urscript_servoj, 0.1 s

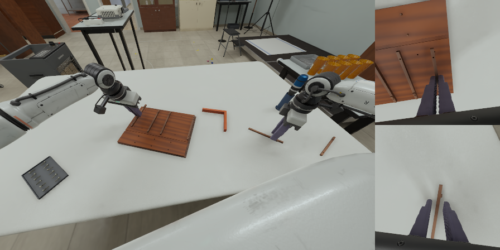R joints 116 100 -125 109 -97 83 153, 317 -512 28, 0 0 -100, -62 79 0, 26. L joints 81 17 -85 66 75 -70 17, 638 54 57, 30 -18 -94, 55 83 2, 5. Torso joints 289. Base. Head -20 50. Camera 142 -26 493, 60 -22 -77, -34 -94 0
servoj([2.0320, 1.7467, -2.1864, 1.9064, -1.6972, 1.4445, 2.6697]) # right
rq_move(203) # right
servoj([1.4196, 0.2938, -1.4833, 1.1518, 1.3062, -1.2185, 0.2882]) # left
rq_move(244) # left
set_torso([0.289])
set_base([0.000, 0.000, 0.0000])
set_head([-0.3480, 0.8742])

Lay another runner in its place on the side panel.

servoj([2.0328, 1.7473, -2.1857, 1.9072, -1.6969, 1.4457, 2.6702]) # right
servoj([1.3901, 0.2823, -1.4889, 1.1201, 1.2855, -1.1899, 0.2907]) # left
rq_move(255) # left
